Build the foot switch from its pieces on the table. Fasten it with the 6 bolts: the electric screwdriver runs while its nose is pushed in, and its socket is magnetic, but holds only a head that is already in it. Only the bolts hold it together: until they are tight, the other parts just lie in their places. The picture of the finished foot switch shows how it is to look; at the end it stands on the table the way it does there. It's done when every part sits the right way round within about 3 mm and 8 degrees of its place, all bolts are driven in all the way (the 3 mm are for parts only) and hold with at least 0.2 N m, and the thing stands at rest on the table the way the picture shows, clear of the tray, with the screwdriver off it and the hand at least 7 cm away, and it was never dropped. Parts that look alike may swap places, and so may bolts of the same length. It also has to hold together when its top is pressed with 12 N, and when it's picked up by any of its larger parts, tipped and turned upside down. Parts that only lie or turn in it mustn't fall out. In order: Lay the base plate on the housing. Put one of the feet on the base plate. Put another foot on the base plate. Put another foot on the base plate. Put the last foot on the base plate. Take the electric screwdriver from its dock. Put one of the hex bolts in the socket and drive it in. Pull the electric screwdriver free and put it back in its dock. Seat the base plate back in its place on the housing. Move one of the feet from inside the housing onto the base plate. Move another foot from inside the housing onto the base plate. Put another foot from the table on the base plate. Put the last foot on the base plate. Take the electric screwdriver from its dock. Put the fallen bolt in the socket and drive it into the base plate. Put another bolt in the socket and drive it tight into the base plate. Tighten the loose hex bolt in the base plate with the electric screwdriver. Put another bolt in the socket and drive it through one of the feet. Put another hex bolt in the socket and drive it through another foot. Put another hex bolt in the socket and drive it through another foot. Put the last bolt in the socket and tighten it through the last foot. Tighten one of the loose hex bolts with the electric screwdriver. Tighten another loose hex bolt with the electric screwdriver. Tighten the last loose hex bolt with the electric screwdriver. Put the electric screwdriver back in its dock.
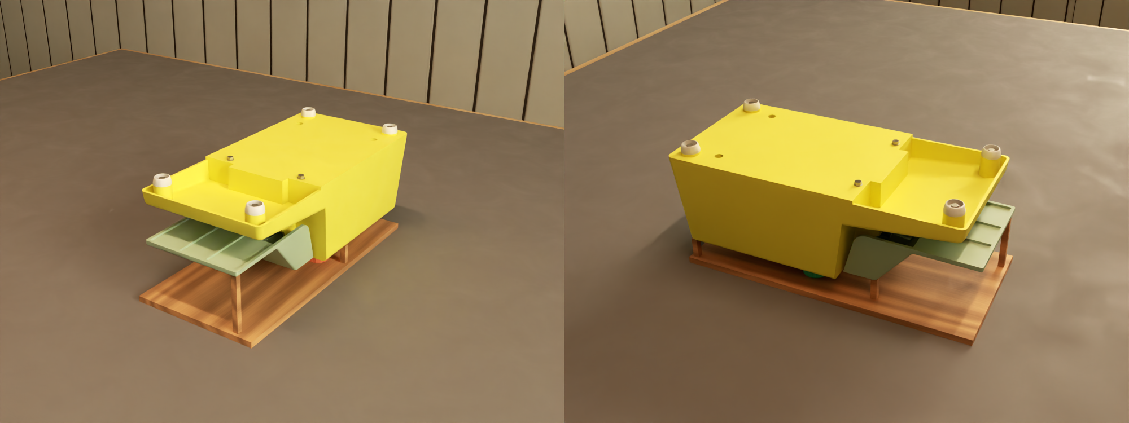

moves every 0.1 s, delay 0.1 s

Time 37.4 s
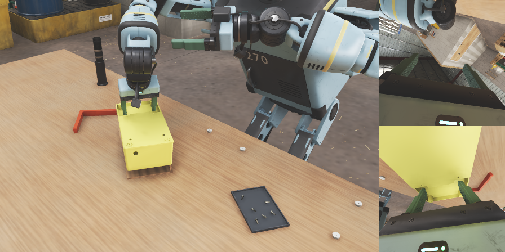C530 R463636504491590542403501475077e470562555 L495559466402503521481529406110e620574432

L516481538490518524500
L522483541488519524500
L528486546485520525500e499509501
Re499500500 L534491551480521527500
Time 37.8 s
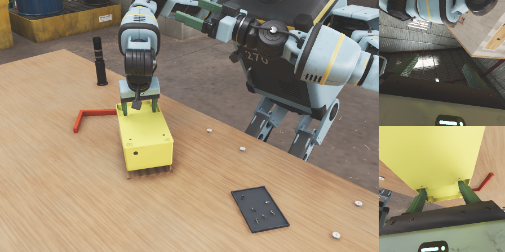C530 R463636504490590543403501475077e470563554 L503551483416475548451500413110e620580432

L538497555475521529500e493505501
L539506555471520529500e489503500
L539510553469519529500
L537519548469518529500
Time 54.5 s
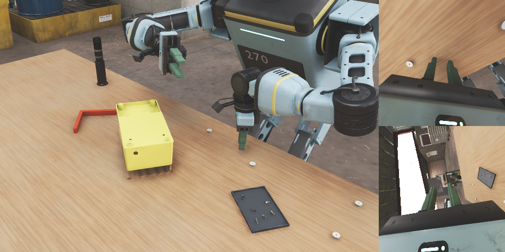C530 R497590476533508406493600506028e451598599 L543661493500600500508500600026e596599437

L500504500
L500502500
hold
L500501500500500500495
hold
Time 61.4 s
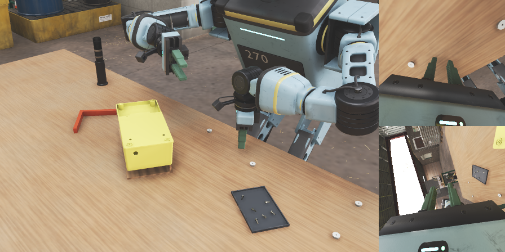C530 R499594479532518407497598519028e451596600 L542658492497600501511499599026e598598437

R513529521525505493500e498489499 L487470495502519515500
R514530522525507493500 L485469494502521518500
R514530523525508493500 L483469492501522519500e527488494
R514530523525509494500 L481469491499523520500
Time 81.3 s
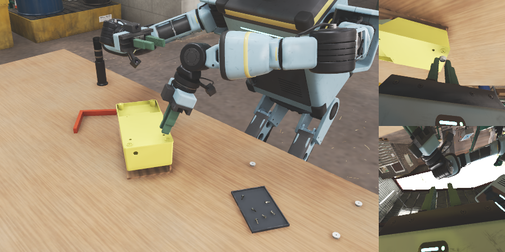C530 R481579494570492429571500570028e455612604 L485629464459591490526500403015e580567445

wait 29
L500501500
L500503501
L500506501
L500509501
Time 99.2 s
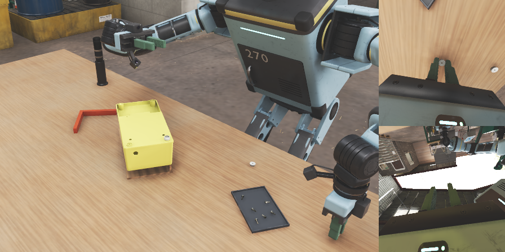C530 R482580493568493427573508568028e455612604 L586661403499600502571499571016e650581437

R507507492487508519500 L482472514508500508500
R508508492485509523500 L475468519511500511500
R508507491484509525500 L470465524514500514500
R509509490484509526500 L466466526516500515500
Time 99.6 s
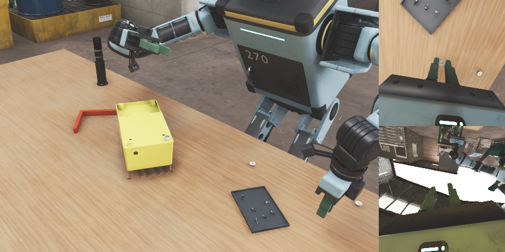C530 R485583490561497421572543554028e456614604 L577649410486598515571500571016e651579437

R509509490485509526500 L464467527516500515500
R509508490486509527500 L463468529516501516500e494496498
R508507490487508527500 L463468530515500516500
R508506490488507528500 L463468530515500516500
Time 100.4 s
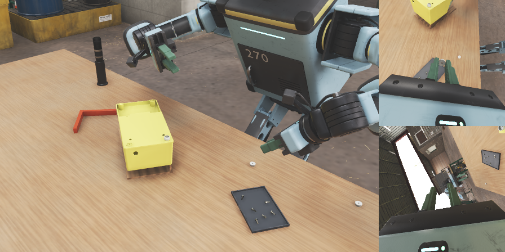C530 R492589481540505408517598513028e456612603 L545620435447565554571499570016e646578435

R509503490495504517500 L463471530515500516500
R509501491496503512500 L464471530515499516500
R506502493498502506500 L464471531516500516500
R503501496500501502500 L464471530516500516500e480511496
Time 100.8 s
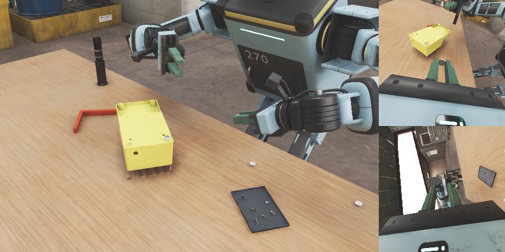C530 R496590477533507406494600506028e455611598 L529608449435537566571499570016e640581434

R501501498 L463472530516500515500
L463474530515499515500
R500501500500500500500 L466478528513499514500
L470482526511500511500
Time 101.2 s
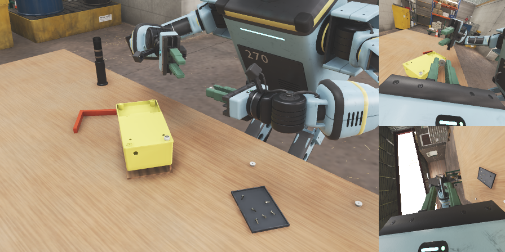C530 R497590476533508406494600506028e456612597 L513596462430506571571499570016e630587432

L475487522508500508500e477513500
L481491518505500505500
L488495512
L494498506
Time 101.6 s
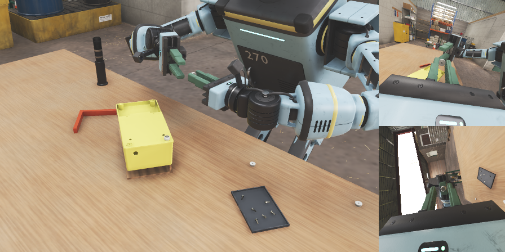C530 R497590476533508406493600506028e455612597 L503591471430492571572499570016e620594432

L498500502500499500500
hold
hold
hold
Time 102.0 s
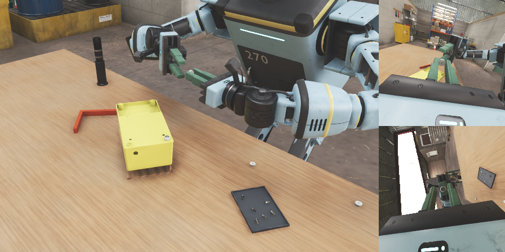C530 R497590476533508406493600506028e455612596 L502591472430492571571499570016e618594432

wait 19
R501500499
R502500497
R504500494
R507501491
R508501491
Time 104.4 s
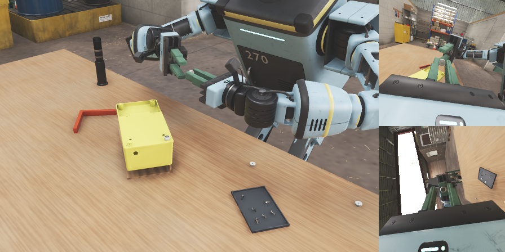C530 R498590475533508406493600506028e456613595 L502591472430492571571499570016e618594432

R507501492
R504500494
R502500497
R501500499
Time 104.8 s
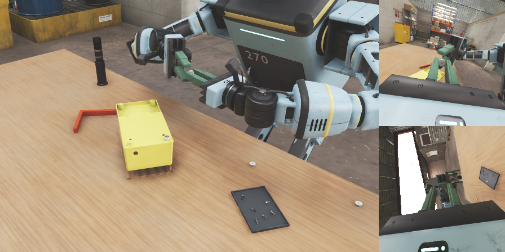C530 R500591471533508406494600506028e457614590 L503591472430492571571499570016e618594432

hold
hold
R500501500500500500495
hold
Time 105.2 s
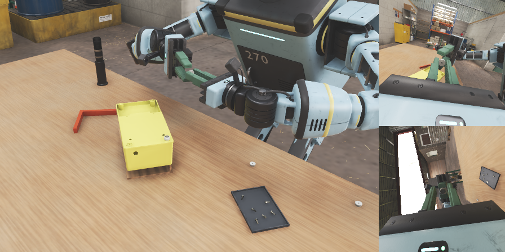C530 R501591471533508406493600506028e457615590 L502591472430492571571499570016e618594432

R500500500500500500495
hold
R500500500500500500495
hold
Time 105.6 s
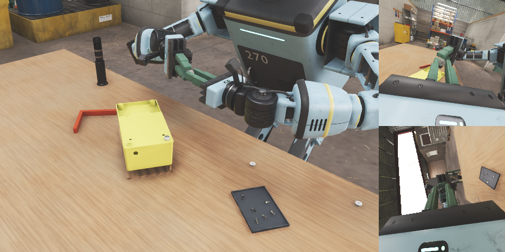C530 R501591471533508406494600506016e457615590 L502591472430492571571499570016e618594432

R500500500500500500495
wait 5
L500500500500500500515
L500500500500500500512
hold
hold
hold
hold
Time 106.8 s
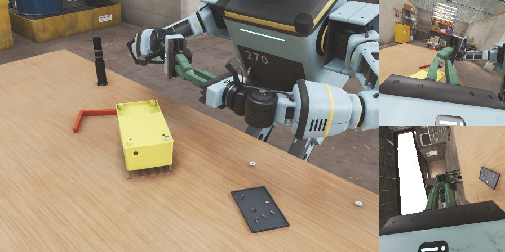C530 R501591471533508406494600506015e457615590 L503591472430492571571499570026e618594432

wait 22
R499500501
R497500502500500501500 L502500498
R493501506501500503500 L506502495
R488503511503500506500e492483515 L510505493498500498500
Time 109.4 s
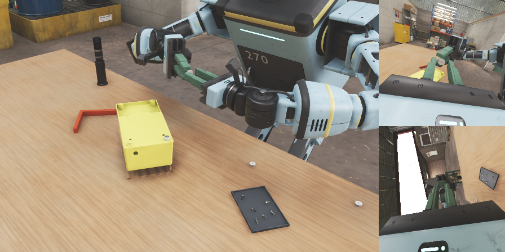C530 R500591472533508406492600506015e457614590 L503591471430492571571499570028e619594432

R482505516505501511500 L514509492495500495500
R476508520508501516500 L519513492491501492500
R472512523510500520500 L522519494488501488500
R469513525511499523500 L523523497486500485500
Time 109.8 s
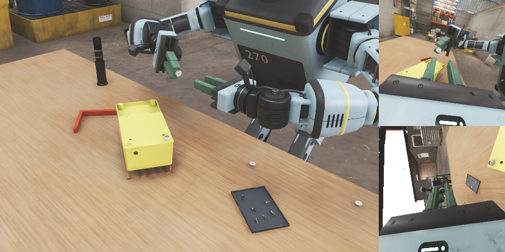C530 R491594479529523407474595515015e453606599 L510596468430505571571500570028e625590432

R468515526513498524500 L523527500484500484500
R467516526514498524500 L523529501483500484500
R466517526514497523500 L523530503483500483500e510471503
R467519525514495522500 L522530504483500483500
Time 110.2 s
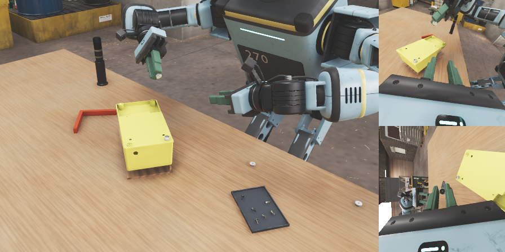C530 R477600490518548414442576531015e451595609 L520608468435537566571499571028e632580432

R468520525515494522500 L521530505483500483500
R469524525517493522500 L521533505483500482500
R468520524516492521500 L520529505483501483500
R469523524517491519500 L520529506483501483500e488480503
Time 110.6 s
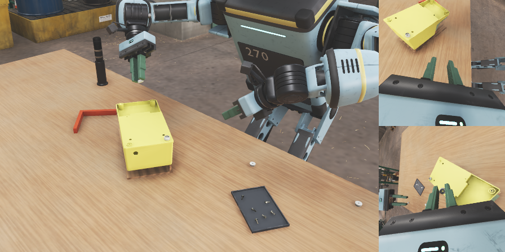C530 R463609501506571430419545538015e451588615 L530621470448567553571499571028e634569434

R471525523517490518500 L519530506483500483500e485486502
R474527521517490517500 L519531505483500483500e482493501
R477526517515491515500e499497497 L518530504483500483500e477493500
R483526513512493512500 L518530504483500482500e471495500
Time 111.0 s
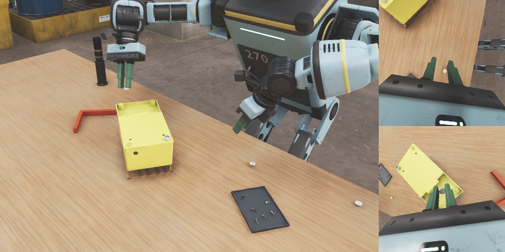C530 R451621511495586450406513532015e451588615 L538634472468589533571499570028e628562434

R488519509508495508500 L516529503484500483500e468497501
R494515505505497504500 L515530503485500485500
R497508502503499502500 L513528502486500487500
L510523501489500489500
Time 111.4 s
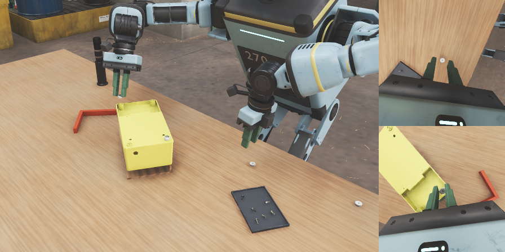C530 R447628515489590459403500526015e450589614 L545647473491599510571499570028e615561435

L507519500493500492500
L504513500496500496500
L501508500
hold
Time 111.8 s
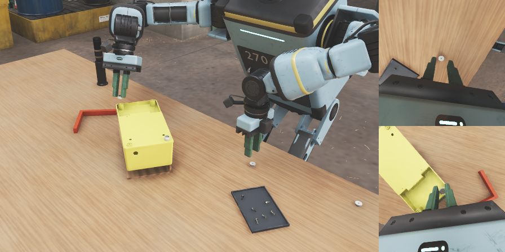C530 R446629515488591459404499526015e450588613 L548654473500600501571499571028e604561437

L500501500
hold
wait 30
R500503500
R500506500
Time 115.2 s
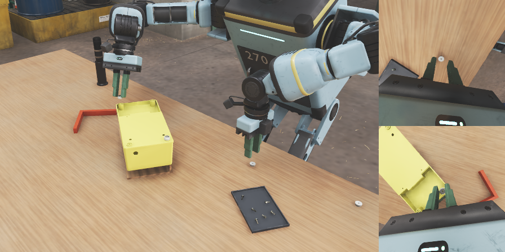C530 R447628515488591459404499526015e450588613 L548655473500600501571499571028e604562437

R499509500
R499511500
R500510500
R500507500
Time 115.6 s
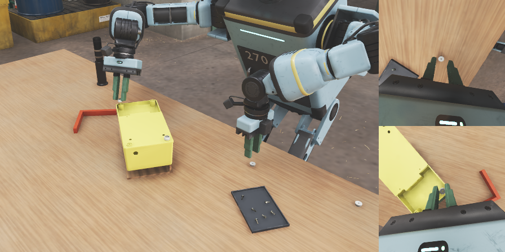C530 R446632515488591459404499526015e451590614 L548655473500600501571499571028e604562437

R500504500
Re500497501
R500501500
hold
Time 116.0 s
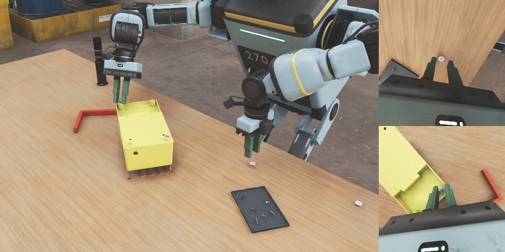C530 R446634515488591459404499526015e451590614 L548655473500600501571499571028e604562437

hold
hold
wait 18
R500500500
R500500500500500500515
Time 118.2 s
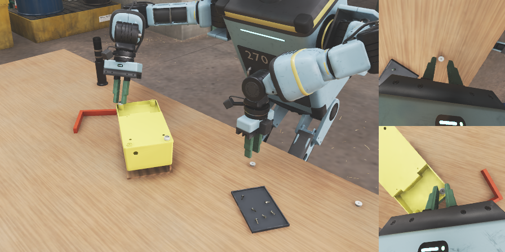C530 R446634515488591459404499526015e451590614 L548655473500600501571499571028e604561437

R500500500500500500512
hold
hold
hold
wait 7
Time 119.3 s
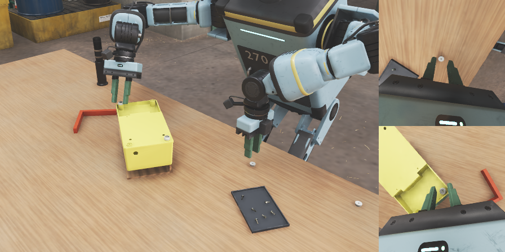C530 R446634515488591459404499526027e451590614 L548655473500600501571499571028e604561437

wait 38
R500499500 L500502500
R500496500 L501506499e500507498
R502491498498501498500 L502511498e502515496
R505485495495503496500 L503515498
R510479492492505493500 L503516498
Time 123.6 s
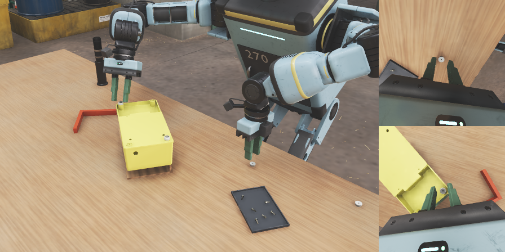C530 R447632514489590458404501527027e451589614 L548657473500600501571499571028e604564436

R515471489487508489500 L501512499
R520470485485509485500 L500508500
R524469482483510482500 L500505500
R527469480482510481500 L500502499499500500495
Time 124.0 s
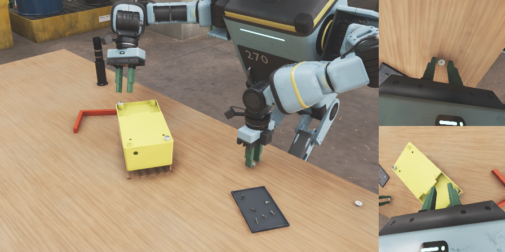C530 R453621510497583444409521535027e451589616 L549663473500600501571499571028e604568435

R529471480483509480500
R530474479483508478500 L500500500500500500495
R530475477484507478500
R531476477485506477500e500508493 L500500500500500500495
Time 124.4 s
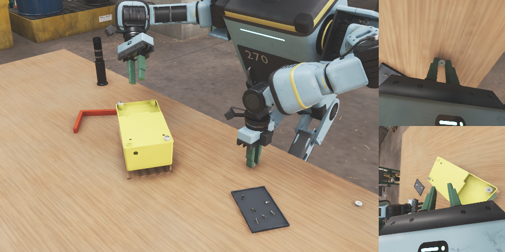C530 R465608501510564424426556537027e451591617 L549663472500600500571500571018e603569435

R532477476485505476500
R532478476485504476500
R532480476486502475500
R532482477487501475500 L500500500500500500495
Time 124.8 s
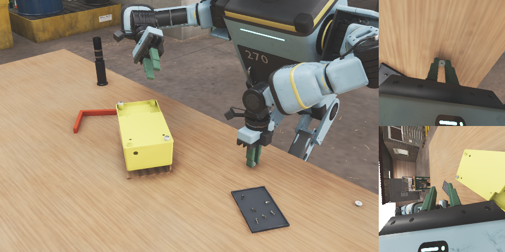C530 R479598490522540411453584526027e451596612 L549663472500600500571500571016e603569435

R531485477488500477500
R527488479491499481500e505520477
R522491482493499486500
R516495487495500491500
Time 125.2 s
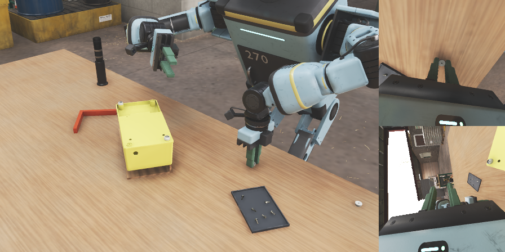C530 R492591480532515406485598510027e453605603 L549663472500600500571500571016e603569435

R510498492498500495500
R504499496
hold
hold
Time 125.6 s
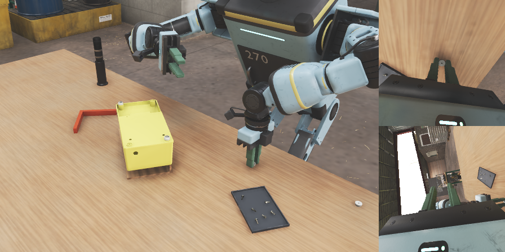C530 R497590476533508406493600506027e455610597 L549663472500600500571500571016e603569435

R500500500
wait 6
L500498500
L500495500501500500500
L498489500502500502500
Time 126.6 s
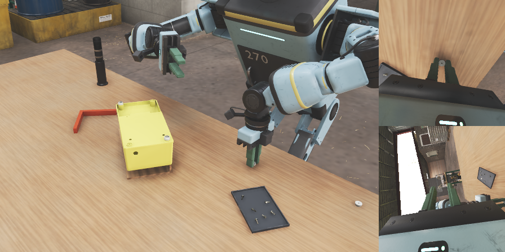C530 R497590476533508406493600506027e455610597 L549663472500600500571500571016e603569435

L496483500504500504500
L493476499508500508500
L489471499512500511500
L486468499515500514500
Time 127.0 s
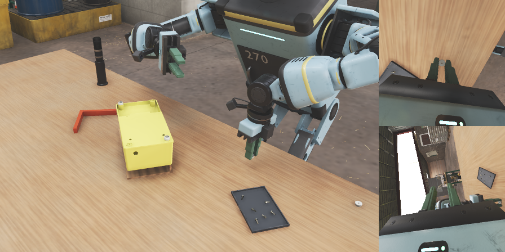C530 R497590476533508406493600506027e455610597 L546654472492599509571499571016e610567434

L484466498516500516500
L482466496517500517500
L481466495517500517500
L481467495517500517500
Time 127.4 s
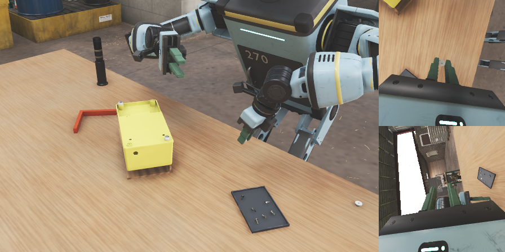C530 R497590476533508406493600506027e455610597 L539639471469589532571499570016e626570433

L480467495517500517500
L479466494518500517500e513514500
L479465494518500517500
L479465495517500518500
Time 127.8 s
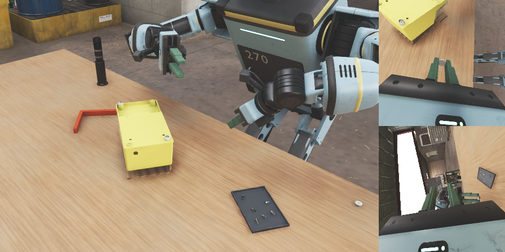C530 R497590476533508406493600506027e455610597 L530625469449568553571499570016e634576433

L479466495517500518500
L478466496517499517500
L477466497517500517500
L476467499517500517500
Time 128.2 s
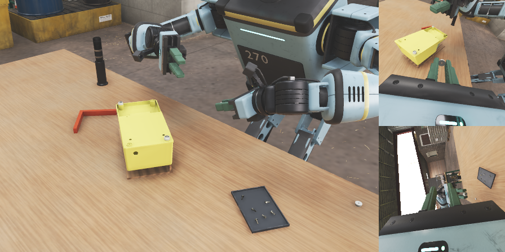C530 R497590476533508406493600506027e455610597 L521609467435538566571499570016e634584433

L476468501518500517500e483522500
L476471505516500516500
L475475508514500514500
L477482510510500510500
